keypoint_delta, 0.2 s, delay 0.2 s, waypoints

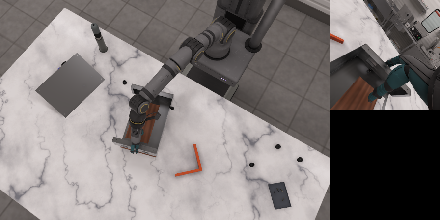R -115 1159 243, 0 100 0, -27 0 -96, 81, tips 13 -10 103, 18 89 104, 3 89 105. Base. Camera 2072, 0 95 32, 100 0 0

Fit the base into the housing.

R500501500t500500500
